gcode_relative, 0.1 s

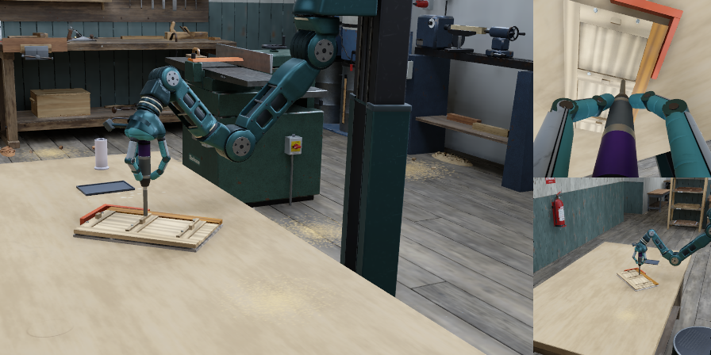R 543 195 133, 2 4 -100, -67 -74 -5, 23, tips 0 -20 151, 16 9 150, -17 10 150. Base. Camera 550 1946 593, -17 -95 -26, -99 17 3

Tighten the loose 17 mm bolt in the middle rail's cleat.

G91 G1 X0.3 Y-0.4 Z-0.2 A0.0 B0.0 C0.0 S8.1
M100 (thumb) 0.0 -1.0 0.0
M100 (index) 0.0 0.0 -1.0
M100 (middle) 0.0 0.0 -1.0
